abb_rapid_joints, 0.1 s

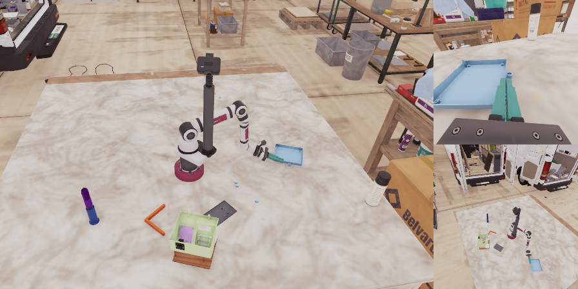R joints -148 69 105 58 -81 -151, -390 397 22, -40 87 -30, 92 37 -16, 1. Camera 1042 869 1292, -65 -43 -63, -57 82 3
MoveAbsJ [-148.0,69.0,105.2,57.6,-80.9,-150.8], vmax, fine, tool0;
g_MoveTo 1.5;

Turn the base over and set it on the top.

MoveAbsJ [-148.3,69.1,105.1,62.7,-81.1,-151.2], vmax, fine, tool0;
g_MoveTo 0.0;
